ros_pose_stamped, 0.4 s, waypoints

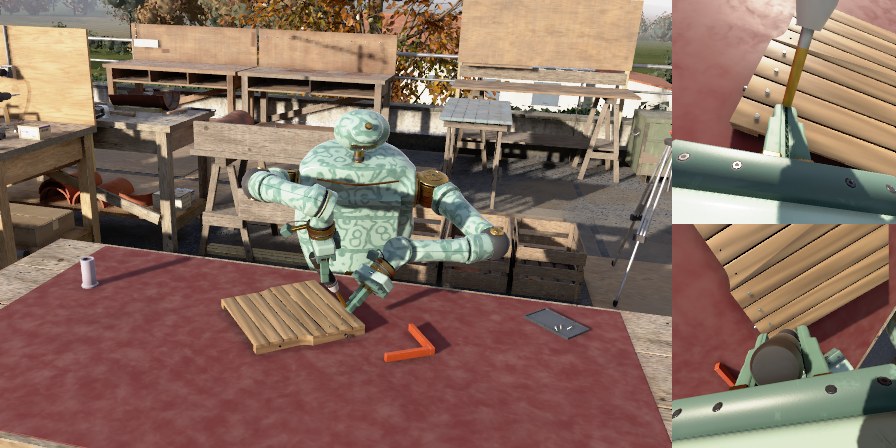R 617 -108 176, -25 6 -97, -95 -21 23, 32. L 566 -33 55, 45 -65 -62, -82 -57 0, 1. Base. Camera 2092 -129 826, -94 3 -33, 2 100 3
right_pose: {position: {x: 0.6166, y: -0.1078, z: 0.1759}, orientation: {x: 0.769, y: -0.626, z: -0.117, w: 0.054}}
right_gripper: {position: 0.0318}
left_pose: {position: {x: 0.5660, y: -0.0328, z: 0.0547}, orientation: {x: 0.797, y: -0.415, z: 0.389, w: 0.202}}
left_gripper: {position: 0.0010}
base: {forward: 0.0000, left: 0.0000, turn_left: 0.000}

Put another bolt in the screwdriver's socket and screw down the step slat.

right_pose: {position: {x: 0.6168, y: -0.1078, z: 0.1769}, orientation: {x: 0.769, y: -0.626, z: -0.117, w: 0.052}}
right_gripper: {position: 0.0000}
left_pose: {position: {x: 0.5657, y: -0.0332, z: 0.0540}, orientation: {x: 0.796, y: -0.416, z: 0.390, w: 0.203}}
left_gripper: {position: 0.0130}
base: {forward: -0.0001, left: 0.0000, turn_left: 0.000}
